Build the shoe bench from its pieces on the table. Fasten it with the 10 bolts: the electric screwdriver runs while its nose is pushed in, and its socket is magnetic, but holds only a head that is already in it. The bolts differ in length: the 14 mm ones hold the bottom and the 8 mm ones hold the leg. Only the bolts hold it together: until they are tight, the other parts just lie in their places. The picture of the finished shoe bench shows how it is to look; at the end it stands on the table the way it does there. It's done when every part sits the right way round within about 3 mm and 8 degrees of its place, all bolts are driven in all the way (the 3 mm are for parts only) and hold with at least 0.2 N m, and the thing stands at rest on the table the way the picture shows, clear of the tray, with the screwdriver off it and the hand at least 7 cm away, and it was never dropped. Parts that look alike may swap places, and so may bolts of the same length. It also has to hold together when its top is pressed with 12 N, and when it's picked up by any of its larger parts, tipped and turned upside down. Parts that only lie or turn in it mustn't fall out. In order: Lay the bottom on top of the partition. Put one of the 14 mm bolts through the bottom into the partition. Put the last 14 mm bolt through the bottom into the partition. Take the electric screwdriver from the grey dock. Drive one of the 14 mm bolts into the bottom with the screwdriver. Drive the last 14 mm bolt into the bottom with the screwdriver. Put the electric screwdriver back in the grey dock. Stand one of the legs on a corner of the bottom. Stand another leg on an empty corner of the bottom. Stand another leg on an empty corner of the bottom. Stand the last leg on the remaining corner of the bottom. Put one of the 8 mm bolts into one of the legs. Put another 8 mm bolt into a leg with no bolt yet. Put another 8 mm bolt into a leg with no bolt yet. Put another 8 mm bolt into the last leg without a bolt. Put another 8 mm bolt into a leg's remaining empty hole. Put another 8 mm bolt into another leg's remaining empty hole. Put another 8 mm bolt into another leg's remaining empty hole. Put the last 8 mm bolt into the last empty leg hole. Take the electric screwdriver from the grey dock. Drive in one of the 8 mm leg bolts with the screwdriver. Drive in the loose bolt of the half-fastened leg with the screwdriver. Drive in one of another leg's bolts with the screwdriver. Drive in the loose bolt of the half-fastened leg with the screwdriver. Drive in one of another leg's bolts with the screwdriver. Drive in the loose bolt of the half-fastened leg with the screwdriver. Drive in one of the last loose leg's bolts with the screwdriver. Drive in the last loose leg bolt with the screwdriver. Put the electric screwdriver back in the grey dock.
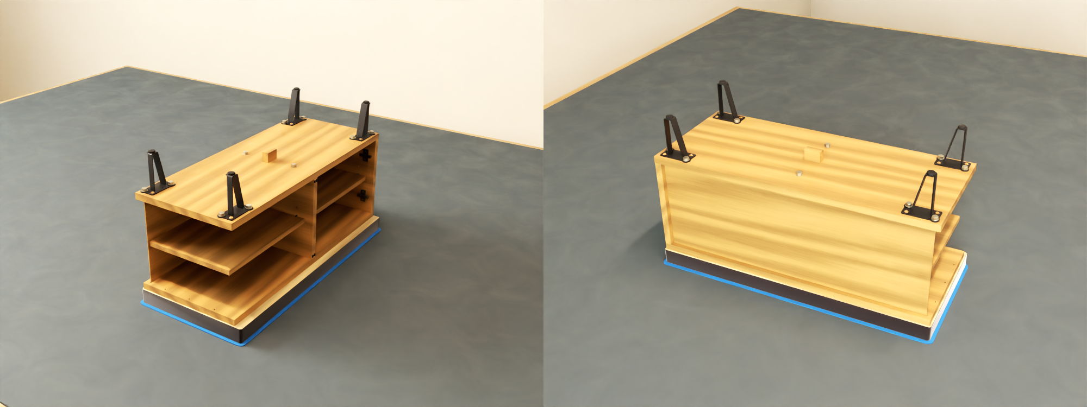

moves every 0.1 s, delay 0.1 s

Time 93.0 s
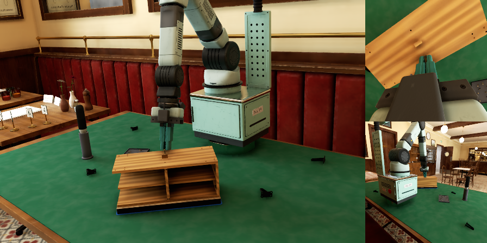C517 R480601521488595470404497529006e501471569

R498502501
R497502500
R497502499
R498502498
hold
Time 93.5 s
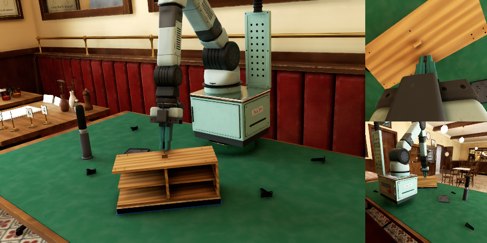C517 R479601520488595470404497529006e501471569

R500502500
R500502501
hold
hold
hold
hold
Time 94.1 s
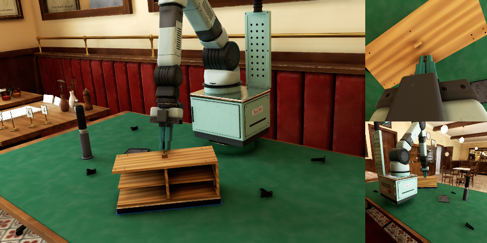C517 R479601520488595470404497529006e501471569

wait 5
R500502500
hold
hold
R501502499
R502502500
hold
R502502502
hold
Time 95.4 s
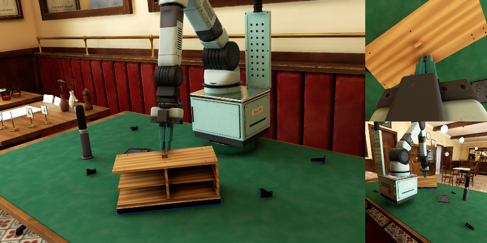C517 R480601520488595470404497529006e502471568

hold
R500501502
hold
R499501502
hold
R498501501
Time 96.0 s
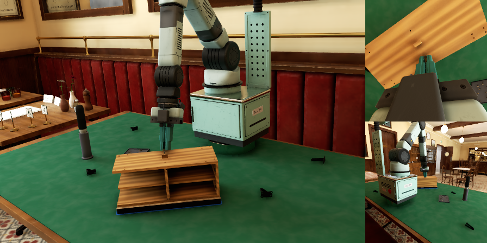C517 R480601521488595470404497529006e501471569

hold
R498501500
R499502499
hold
R500501500
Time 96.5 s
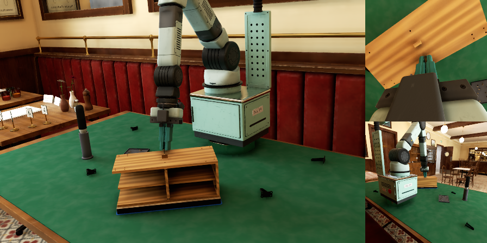C517 R480601520488595471404497529006e501472568

hold
hold
hold
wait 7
R500501501
R500502501
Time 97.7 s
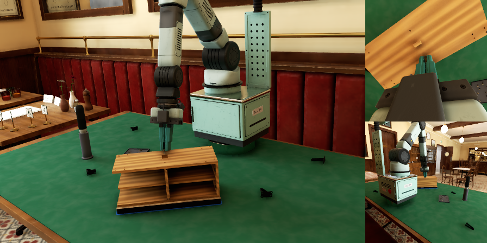C517 R480602521488595471404497529006e501472568

R500502500500500500516
R500502500
hold
hold
hold
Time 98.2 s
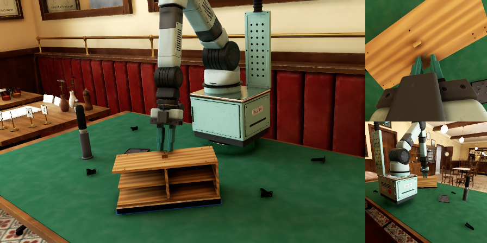C517 R480602521488595471404497529022e501472568

hold
hold
hold
hold
hold
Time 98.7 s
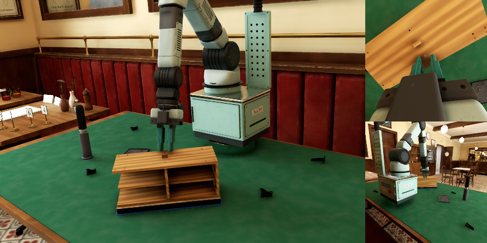C517 R480602521488595471404497529022e501472568

hold
hold
hold
hold
hold
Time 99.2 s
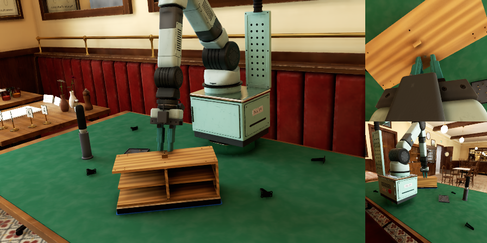C517 R480602521488595471404497529022e501472568

hold
hold
hold
hold
hold
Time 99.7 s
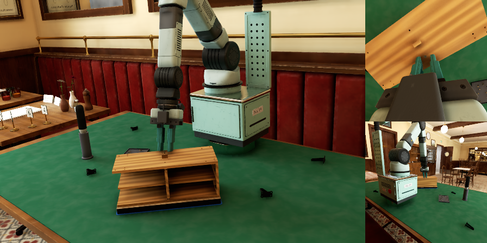C517 R480602521488595471404497529022e501472568

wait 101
R499494501
R498486504500502500514
R490483514501507499500
R480485528502514497500
R474494539503518496500
R472503543503520496500
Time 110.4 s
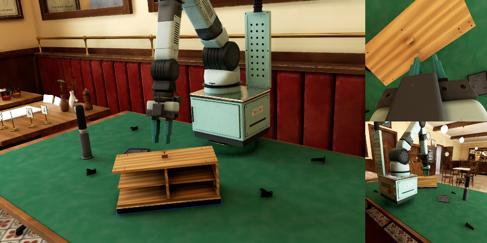C517 R473596529487596474409499542036e500467577

R473511544503521495500
R475517545503520495500
R476520547503520495500
R477521547503520495500
R479523546504520495500
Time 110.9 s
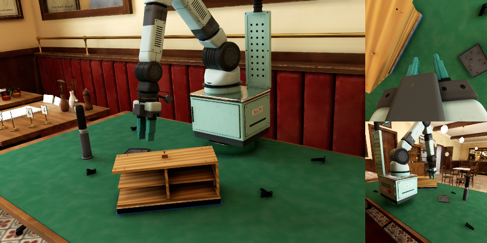C517 R459603552488598485431502572036e487471584

R481524545504520495500
R483525545503520495500
R485525545502520495500
R487526545502519496500
R489526544503518496500
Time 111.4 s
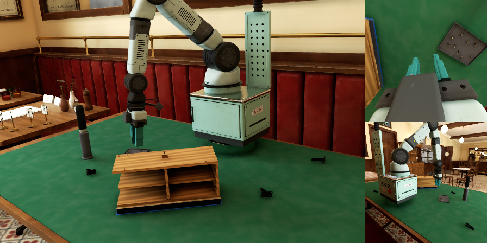C517 R448616576493600494462503593036e472481591

R490525544503518495500
R491523543502518496500
R493519537501515497500
R496514527501511498500
R498508515501506499500
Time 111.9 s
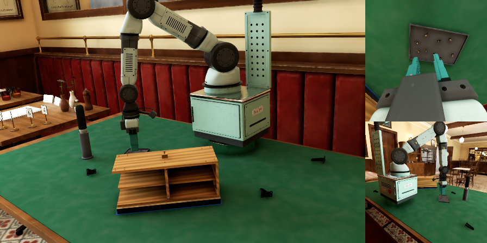C517 R442628597500600499492501600036e462491601

hold
hold
hold
hold
hold
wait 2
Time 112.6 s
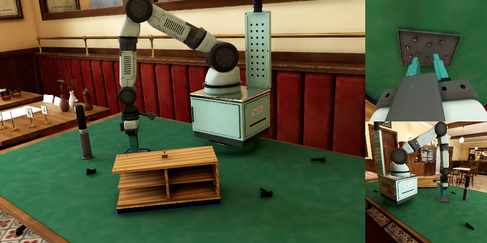C517 R442630599500600500495500600036e461492602

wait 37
R499501500500500500474
R499505500
R499508501
R499507501
R499505500
R499505500
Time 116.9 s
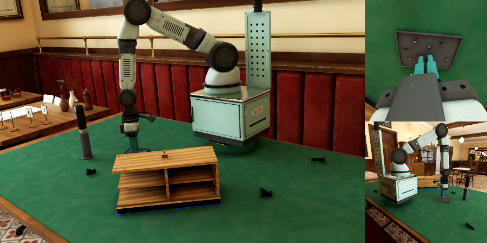C517 R441633599500600500495500600010e459494602

R499505500
R500505500
R500505500
R500505500
R500504500
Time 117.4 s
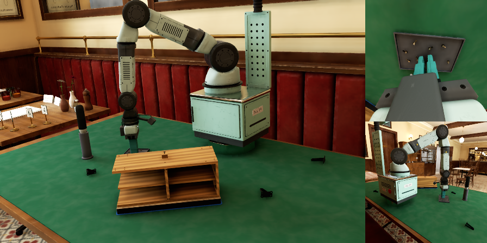C517 R441635599500600500495500600010e458497602

R500502500
R500501500
hold
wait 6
R500502500
R500503500
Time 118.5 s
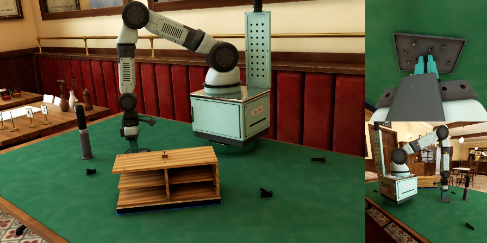C517 R441636599500600500495500600010e457498602

R500503500
R500503500
R500500500
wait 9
R500500500500500500497
hold
hold
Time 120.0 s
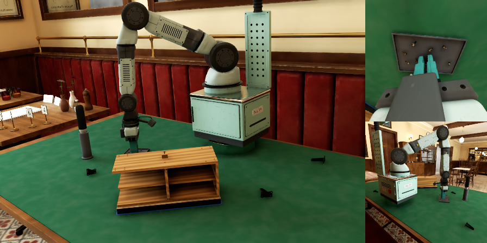C517 R441637599500600500495500600006e457498602

hold
hold
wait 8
R500498500500499500500
R500493500500497500500
R501489500500493500500
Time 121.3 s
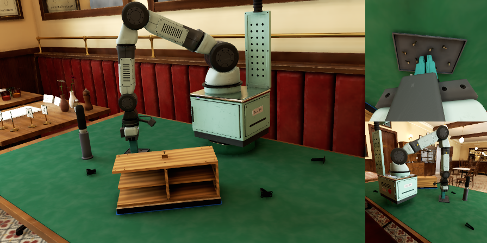C517 R441635599500600500493500600006e458497602

R502492501500488500500
R502495501500483500500
R501498501500482500500
R501499501500482500500
R501500500500482500500
